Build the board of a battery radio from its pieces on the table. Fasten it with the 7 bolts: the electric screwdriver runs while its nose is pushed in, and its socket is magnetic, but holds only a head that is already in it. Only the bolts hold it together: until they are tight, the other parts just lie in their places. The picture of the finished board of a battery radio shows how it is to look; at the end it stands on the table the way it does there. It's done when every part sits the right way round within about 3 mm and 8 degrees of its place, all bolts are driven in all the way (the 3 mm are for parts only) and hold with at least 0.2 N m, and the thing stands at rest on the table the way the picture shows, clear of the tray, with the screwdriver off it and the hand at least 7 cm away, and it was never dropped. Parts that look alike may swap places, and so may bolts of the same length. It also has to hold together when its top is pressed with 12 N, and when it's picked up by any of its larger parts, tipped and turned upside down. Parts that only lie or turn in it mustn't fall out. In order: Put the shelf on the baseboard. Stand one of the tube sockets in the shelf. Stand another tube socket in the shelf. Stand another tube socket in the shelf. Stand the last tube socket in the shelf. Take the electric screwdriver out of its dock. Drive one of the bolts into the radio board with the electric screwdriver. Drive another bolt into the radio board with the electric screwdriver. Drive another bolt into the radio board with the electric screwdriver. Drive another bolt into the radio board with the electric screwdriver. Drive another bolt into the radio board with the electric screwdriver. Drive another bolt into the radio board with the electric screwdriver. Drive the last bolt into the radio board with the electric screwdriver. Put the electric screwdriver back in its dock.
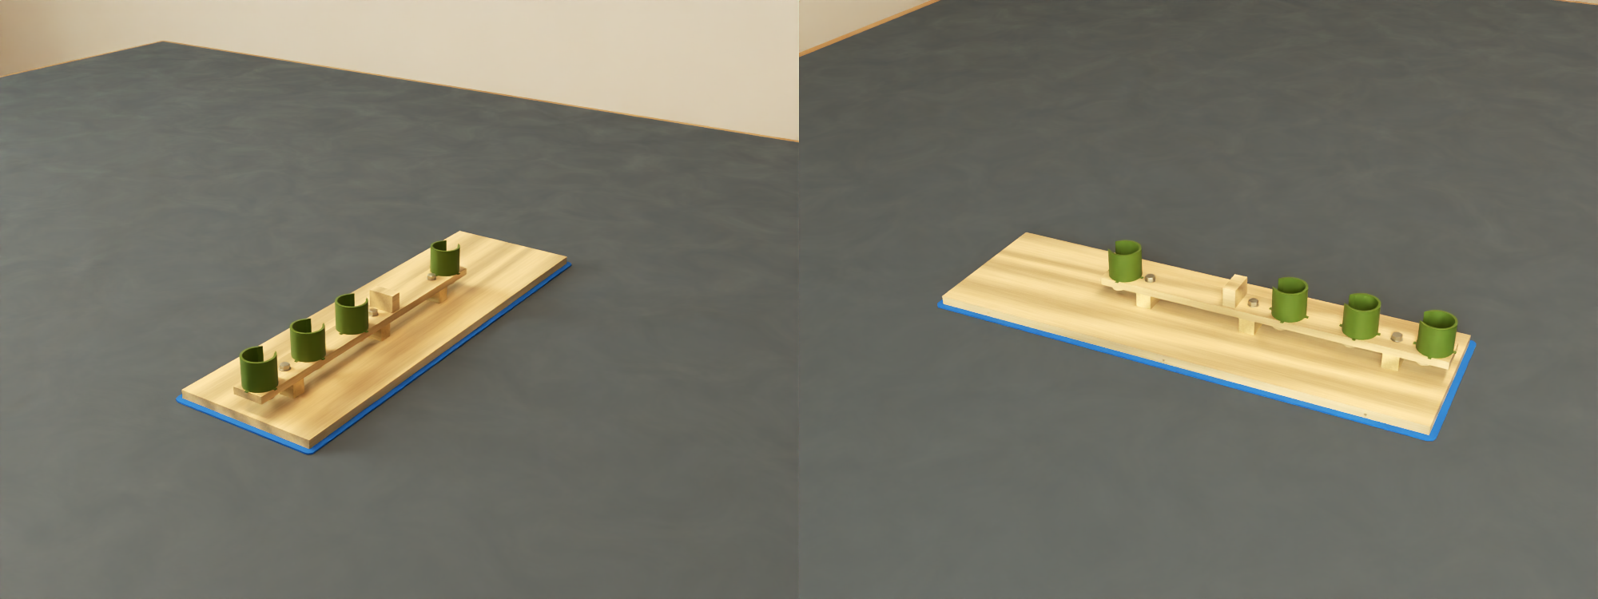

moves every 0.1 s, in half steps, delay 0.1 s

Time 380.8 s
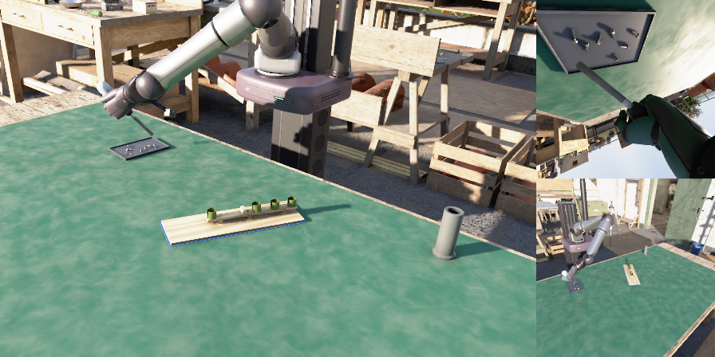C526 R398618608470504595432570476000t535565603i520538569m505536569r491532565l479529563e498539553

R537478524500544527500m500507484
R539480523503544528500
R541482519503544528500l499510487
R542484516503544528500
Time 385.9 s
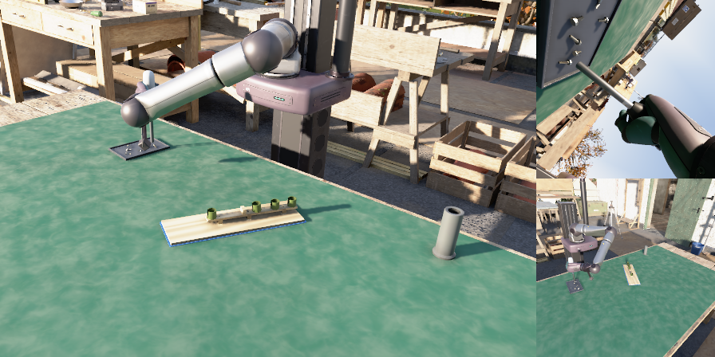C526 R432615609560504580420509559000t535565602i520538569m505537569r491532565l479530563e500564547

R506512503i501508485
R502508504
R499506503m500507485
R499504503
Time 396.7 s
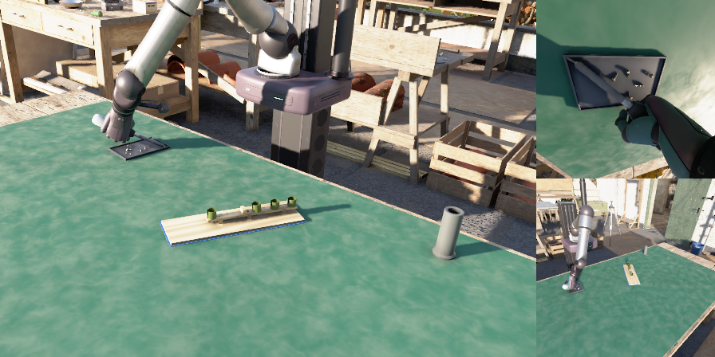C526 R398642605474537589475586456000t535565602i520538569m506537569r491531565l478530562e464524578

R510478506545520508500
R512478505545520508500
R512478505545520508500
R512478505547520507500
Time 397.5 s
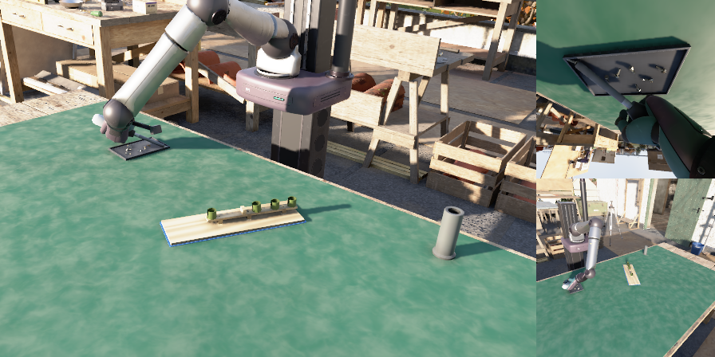C526 R401634607494490599464593507000t535565602i520538569m505537569r491531564l478530562e466544564

R511482494545518508500
R512482494544518507500
R512482494544520507500
R512482494544520507500m500508486r500510489
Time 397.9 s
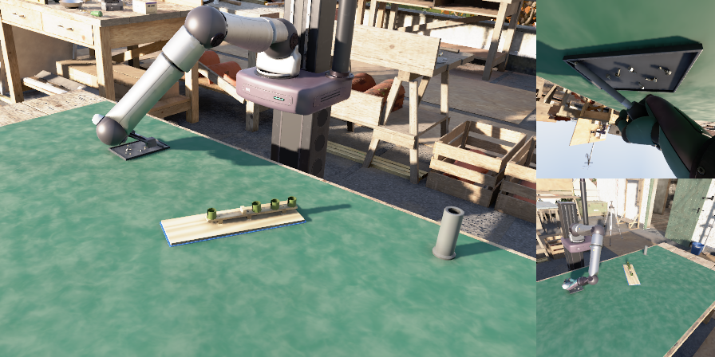C526 R403630606505468594463587532000t535565602i520538569m505537569r491531564l478530562e465556560

R513482491547520507500
R512486492539516507500
R507488496
R504490500
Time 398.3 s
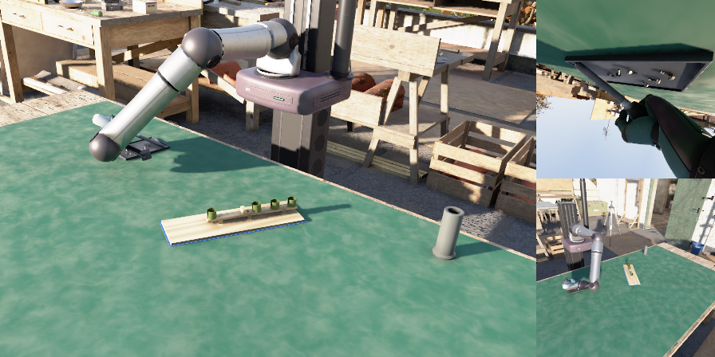C526 R405627604517447583465576555000t535565602i520538569m505537569r491531564l478530562e463569560

R504492503m501508486
R503492505503500501500r499510489
R503492505
R502492504
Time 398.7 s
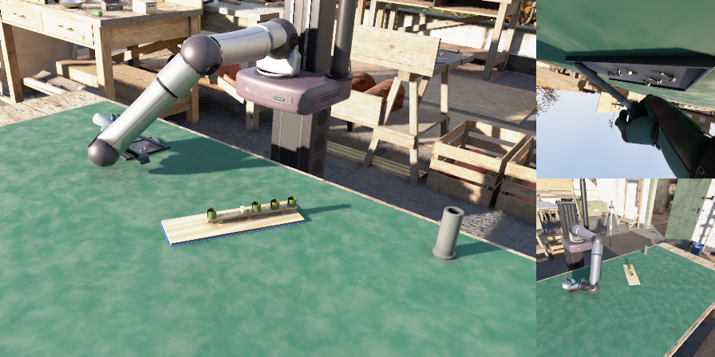C526 R406626603520443580466572560000t535565602i520538569m506537569r491531564l478530562e463571560

R499492503
R495492503497496499500
R488490504492494497500l500509486
R487486505482490496500m500508486
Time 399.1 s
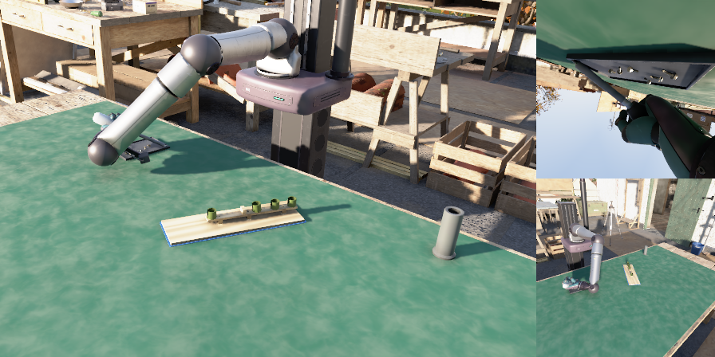C526 R406625604520443579466572560000t535565602i520538569m506537569r491531564l478530562e463571560

R486482507473486496500i501508486
R490484507470486495500
R494488505
R497494504
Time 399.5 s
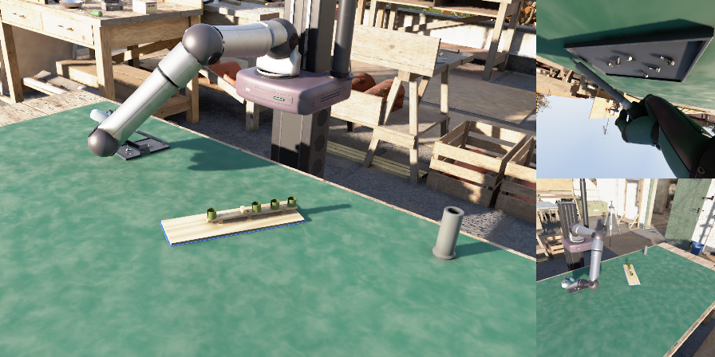C526 R403623605514451586464578551000t535565602i520538569m506537569r491531564l478530562e464563560

Rr498511490
hold
hold
hold
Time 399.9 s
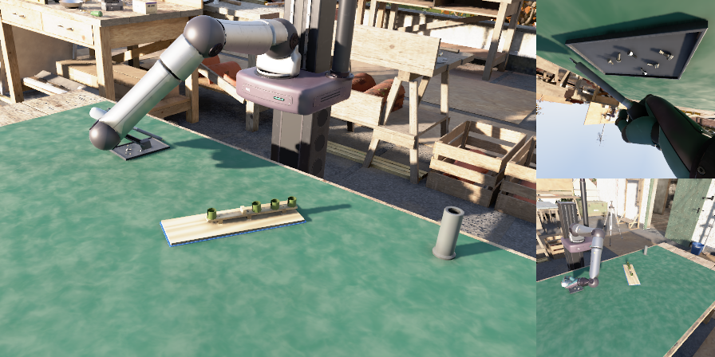C526 R403623605511455588464581546000t535565602i520538569m506537569r491531565l478530562e465560560

hold
hold
Rm499508486
R501498502498500501500
Rr499510489
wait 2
Rm500508486
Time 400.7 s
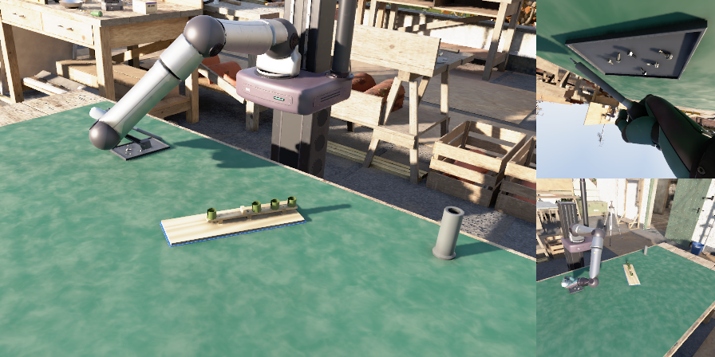C526 R403623605511455589464581546000t535566602i520538569m505537569r491531565l478530562e465560560

hold
hold
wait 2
Rm501508486r500510489
hold
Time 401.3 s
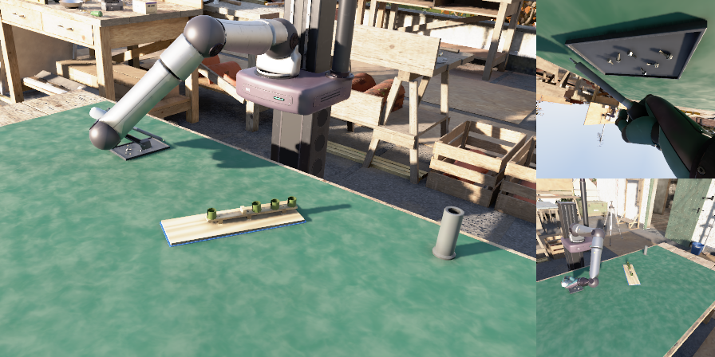C526 R403623605511455589464581546000t535566602i520538569m505537569r491531565l478530562e465560560

Rt498508495i502507486
hold
hold
Rl501509486
hold
Rm500508486
Rr499510490
Rl500509486
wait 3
Ri501508486
Rm499508486r498510489
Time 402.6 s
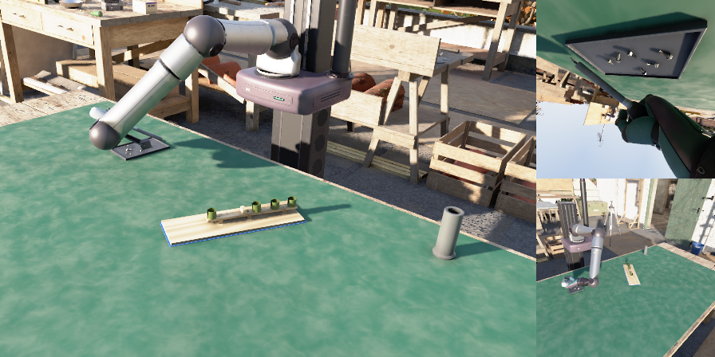C526 R403623605511455589464581546000t535565602i520538569m505537569r491531565l478530562e465560560

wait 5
Rm500508486
Rt499507495
hold
Rr499510490
hold
hold
Rm501508486
Rt498507496
Rr500510490
hold
hold
hold
hold
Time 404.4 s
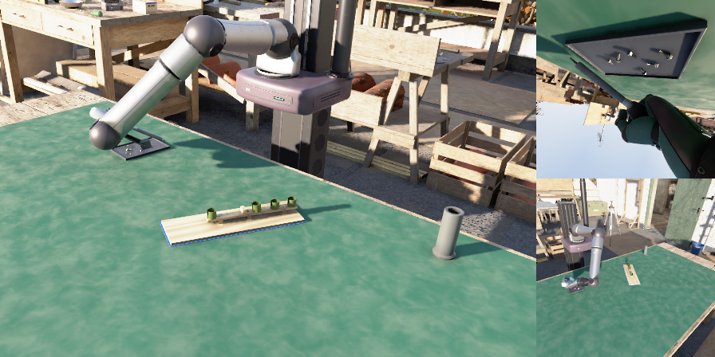C526 R403623605511455589464581546000t536565602i520538569m506537569r491531565l478530562e465560560

Rm500508486
Rr499510489
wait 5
Rm499508486
Rr498510490
hold
hold
hold
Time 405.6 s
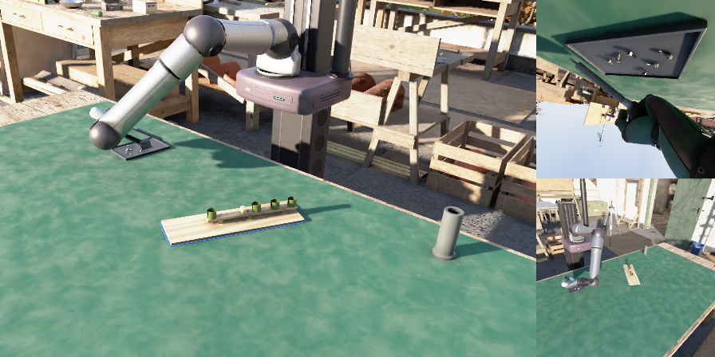C526 R403623605511455589464581546000t536565602i520538569m505537569r491531565l478530562e465560560

Rm500508486
hold
hold
Rr499510489
hold
hold
hold
Rm501508486
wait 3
Rr500510490
hold
R504498498m500508486
R517496485
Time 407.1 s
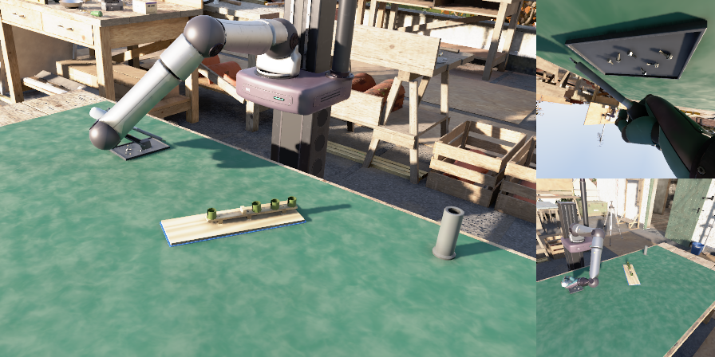C526 R403623605511455589464581546000t536565602i520538569m506537569r491531565l478530562e465560560

R533494467499498503500
R551490447497492504500
R567484429497486508500r499510489
R581478413497478511500
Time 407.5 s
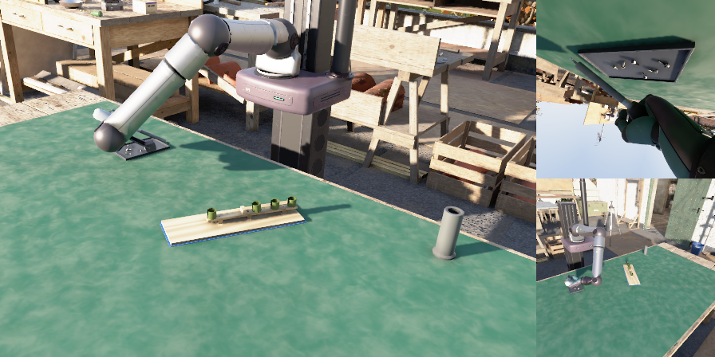C526 R408622600510455589462581545000t536565602i520538569m506537569r491531565l478530562e468559558

R591472401496472513500
R596470390493464517500
R599470386491460518500
R599470386490456519500
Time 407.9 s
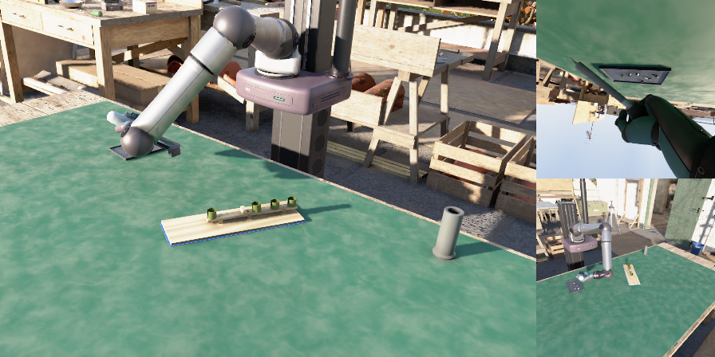C526 R421618584499457590450578537000t536565602i520538569m506537569r491531565l478530562e483553553

R597470391490454519500t498507495m499508486
R595468397488452520500r498510490
R592466403487452518500
R592466412485452519500
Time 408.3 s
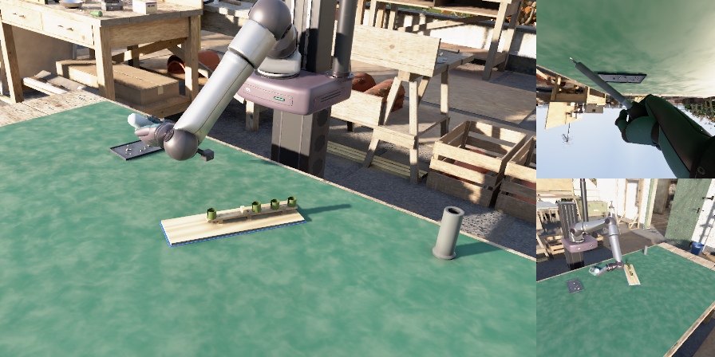C526 R435614567481461590435574518000t535566602i520538569m505537569r491531565l478530562e504546550

R588468418484452517500
R588470423483450515500m500508486
R586472426482452514500
R585474429481450512500
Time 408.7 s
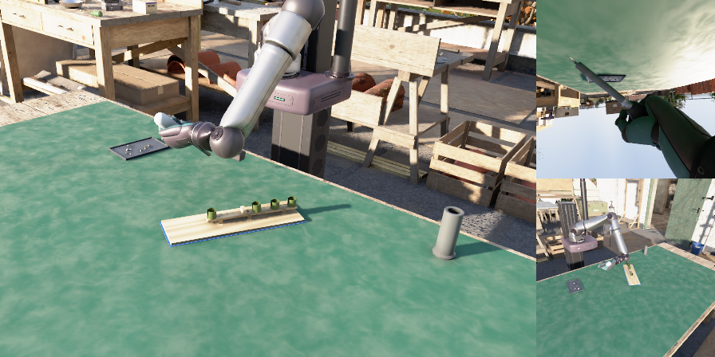C526 R447610553461465585427568495000t535566602i520538569m505537569r491531565l478530562e522541552

R585474434480452513500
R584476436479452511500r499510489
R583478439478452509500t498506496
R581478443479450507500
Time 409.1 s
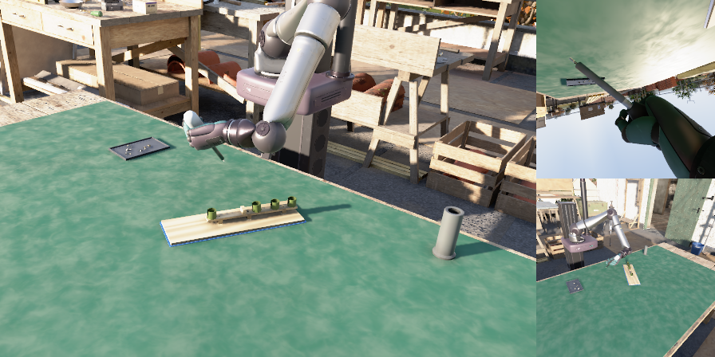C526 R460606542442470576427561469000t535566602i520538569m505537569r491531565l478530562e537536558

R580478445479450507500
R577478449478452505500m501508486
R575478450477452503500
R572480452477452503500
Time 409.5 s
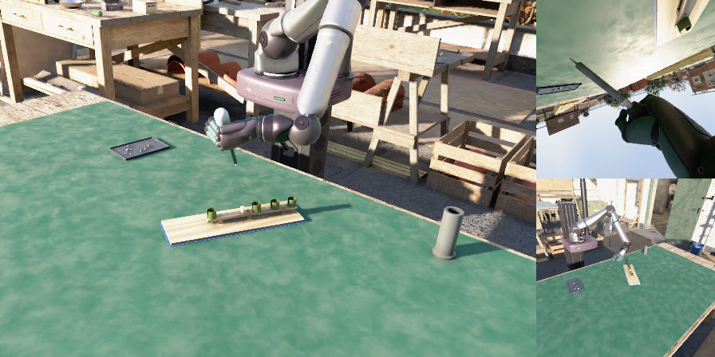C526 R471604532425475562436554445000t535566602i520538569m506537569r491531564l478530562e549531565

R571480454476450501500r500511490
R568482458477450499500
R567484461477450499500i501508486m500508486
R564486463478452496500t498506497
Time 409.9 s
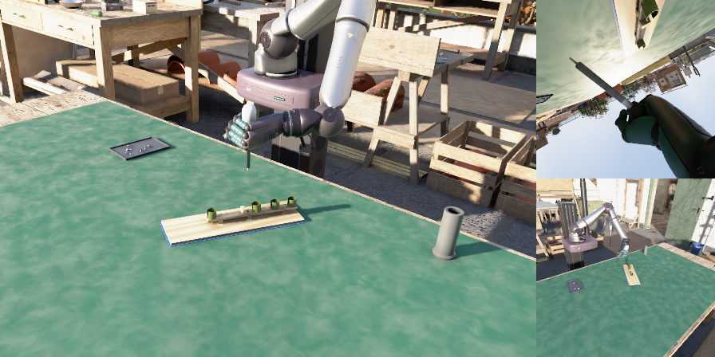C526 R482601524412481543453545424000t535566602i520538569m506537569r491531565l478530562e557528573

R562490463478452496500r499510489
R558490463478450493500
R556490464478450491500
R553490464479450490500
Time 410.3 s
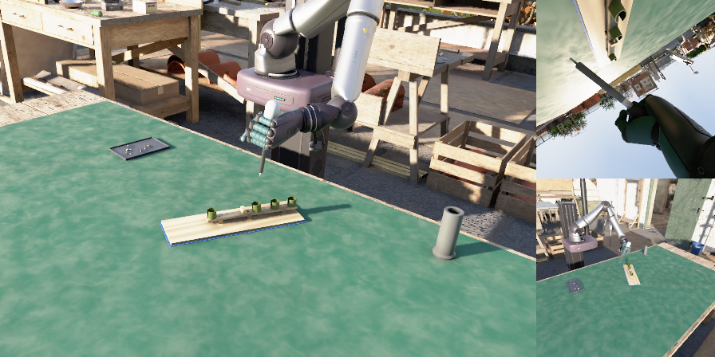C526 R491600517403486521476536410000t535565602i520538569m506537569r491531565l478530562e564525582

R551492464480450488500
R546494463480450488500
R543496462481450485500r498510490
R542498463483452484500
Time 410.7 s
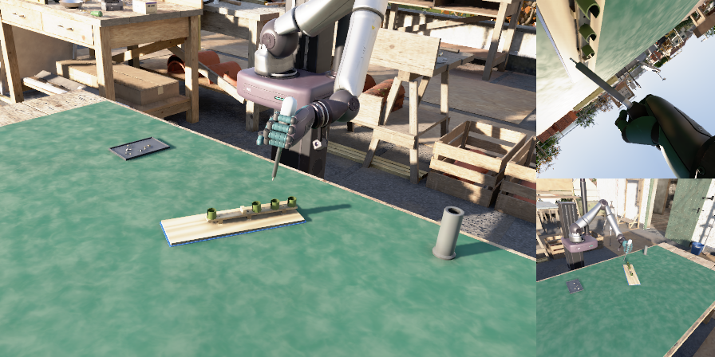C526 R498599510400492496502526404000t535565602i520538569m506537569r491531565l478530562e569523589

R540502464483452484500m499508486
R539504462485452483500
R537508463486452482500
R533512463488454481500t499506495
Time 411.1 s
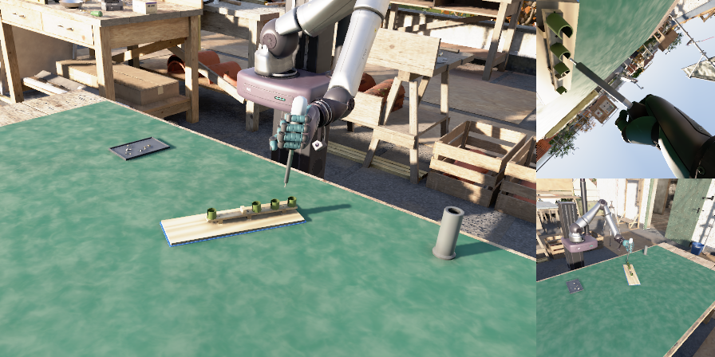C526 R505600502404498471528516405000t535565602i520538569m505537569r491531565l478530562e572524592

R528518467489458483500m500508486
R519526476494468488500
R512526485495480491500
R505520493
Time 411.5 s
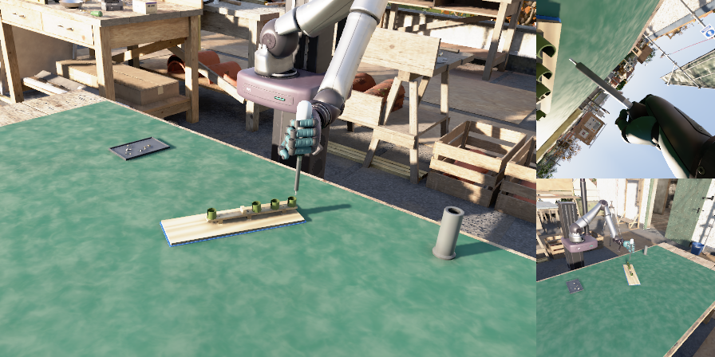C526 R509603497412503452548509413000t535566601i520538569m505536569r491531565l478530562e571524590

Rt498506497
R501502502501498497500r499510490
hold
hold
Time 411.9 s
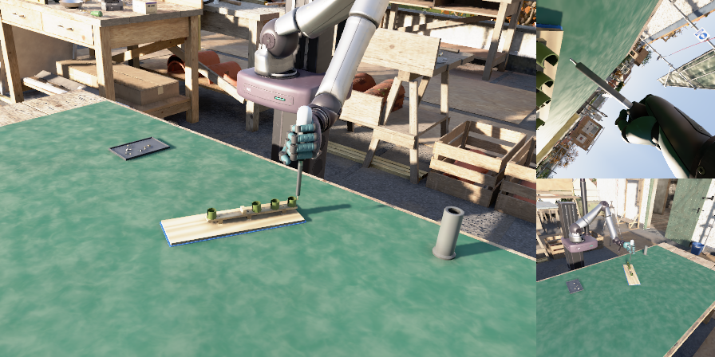C526 R510605496414504450550507414000t535565602i520538569m505536569r491531565l478530562e570526588

hold
hold
hold
Rm501508486
Rr500511490
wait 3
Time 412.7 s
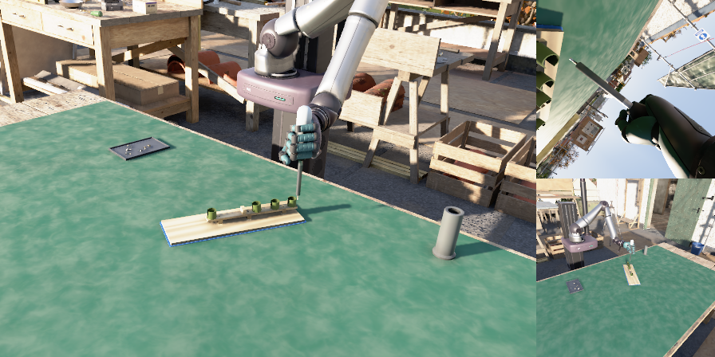C526 R510605496414504450551507414000t535565602i520538569m506537569r491531565l478530562e570526588

Rm500508486
hold
Rr499510489
hold
hold
Rr498510490
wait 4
Rm499508486
hold
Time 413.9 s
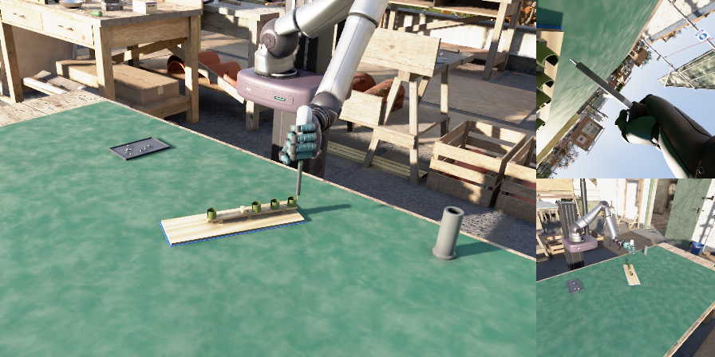C526 R510605496414504450551507414000t535565602i520538569m505536569r491531564l478530562e570526588

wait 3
Ri502508486m500508486r499511490
Rt499506496
R491498505
R480498506502500499500
R471500508
R465500511
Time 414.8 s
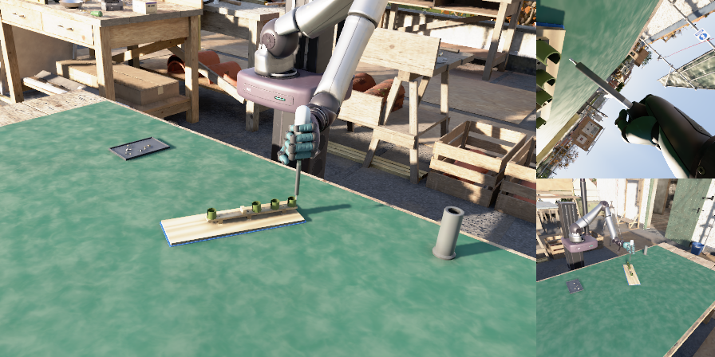C526 R509605496414504450551508414000t536565602i520538569m505536569r491531565l478530562e570526587

R470502511
R476502510r499510490
R481502507m501508486
R483504506
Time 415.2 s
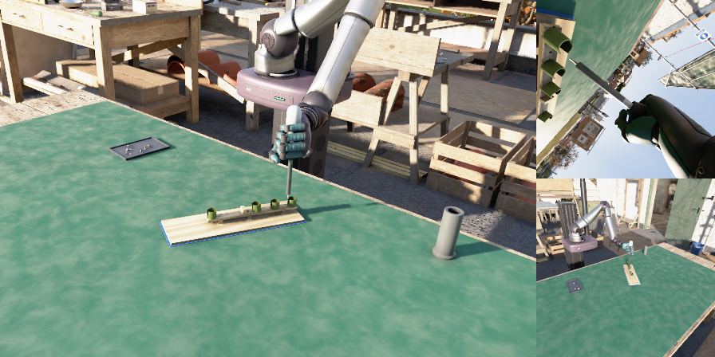C526 R504606497414504450551508414000t536565602i520538569m505536569r491531565l478530562e568525585

R487508505
R490512503i501508486
R495514503
R496512502
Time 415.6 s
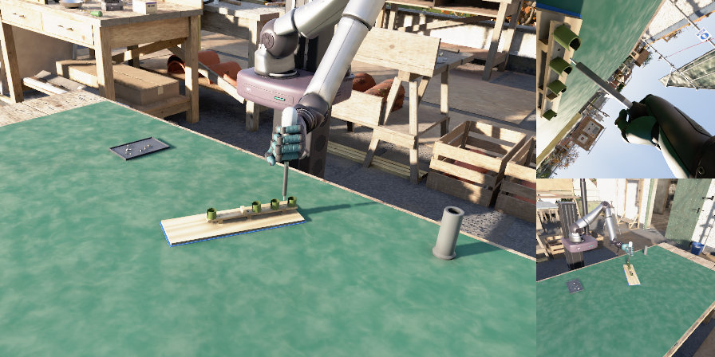C526 R502607498414504450551508414000t536565602i520538569m506536569r491531565l478530562e567526584

hold
Rt498506497m500508486
R501500502
hold
Rt498506496
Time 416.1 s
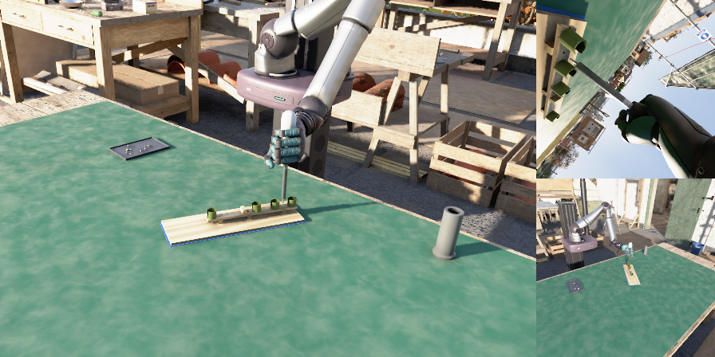C526 R502609498414504450551508414000t536565603i520538569m506536569r491531565l478530562e568528583

hold
Rm499508487
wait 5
Rm500508486
Rr500510489
hold
hold
hold
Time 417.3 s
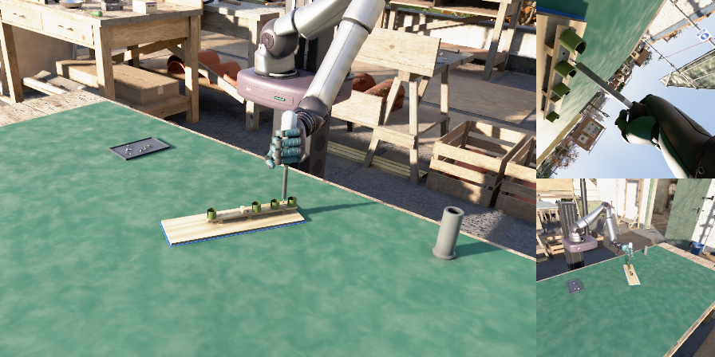C526 R502609498414504450551508414000t535565602i520538569m505536569r491531564l478530562e568528583

hold
hold
Rr499510490
hold
Rm501508487
Rt498506496
hold
Rr498510490
hold
hold
Ri501508486m500508486
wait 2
R499500503
R499504503
R499506503500500500500
R499506503r499511490
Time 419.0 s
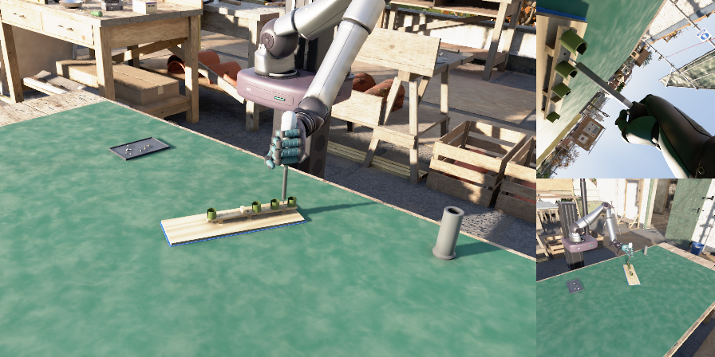C526 R502609498414504450551508414000t535565602i520538569m506536569r491531564l478530562e568528582

R499506503m499508487
R499506503
R499506503
hold
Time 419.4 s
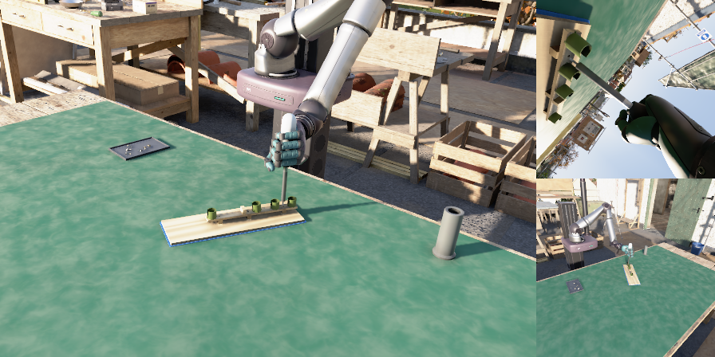C526 R502611498414504450550508414000t535565602i520538569m505537569r491531565l478530562e568530582

R501504502
hold
R501502502m500508486
hold
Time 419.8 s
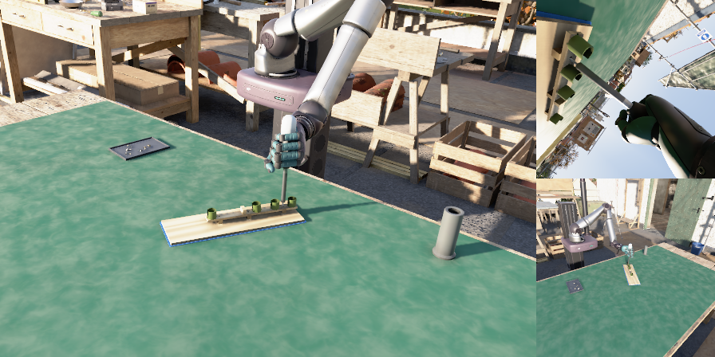C526 R502611498414504450551508414000t535565602i520538569m505537569r491531565l478530562e568530581

hold
hold
hold
hold
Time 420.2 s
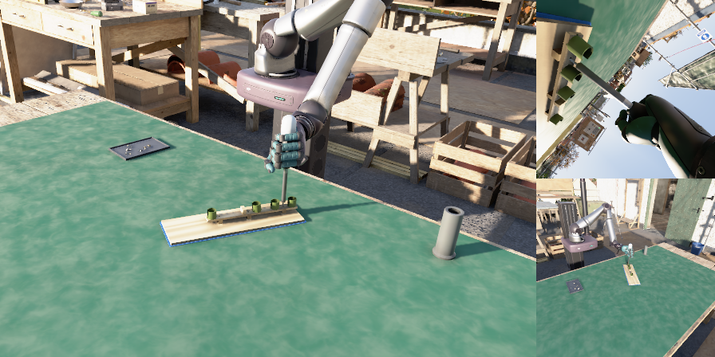C526 R502611498414504450551508414000t535565602i520538569m505536569r491531565l478530562e568530581

Rm501508487
Rr500511490
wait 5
Rr499510489
hold
Rm500508486
hold
Rr498510490
hold
hold
R500500504
R502496504
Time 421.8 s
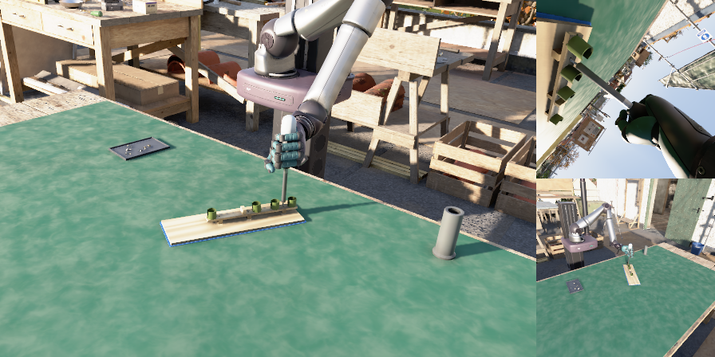C526 R502611498414504450551508414000t535565602i520538569m506536569r491531564l478530562e568530581

R502494504t499506496
hold
Rr499511490
R499498503
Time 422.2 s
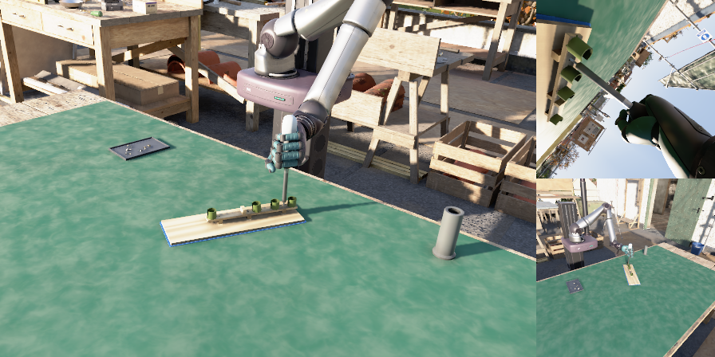C526 R503611498414504450551508414000t536565602i520538569m506536569r491531564l478530562e568530582

R499500503m499508487
R499504503
Ri502508486
hold
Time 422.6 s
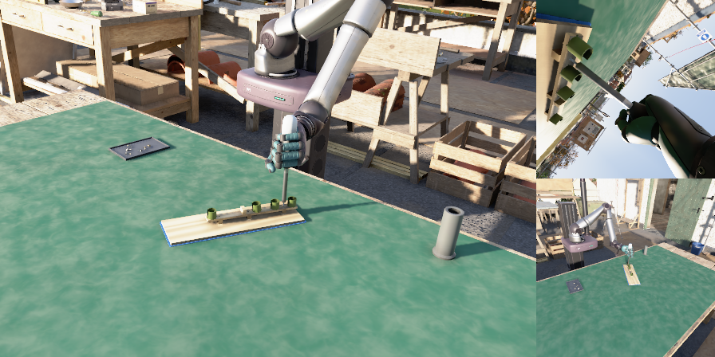C526 R503611498414504450551508414000t536565602i520538569m505537569r491531565l478530562e568530581

hold
Rm500508486
Rt498506497
hold
hold
Rr499511490
hold
Rm501508487
Rt498506496
hold
hold
Rt498506496
Ri501508487
hold
Rm500508486
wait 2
Ri501508486
hold
R498498501
hold
R498494501r500510489
R500494500
hold
R500498500
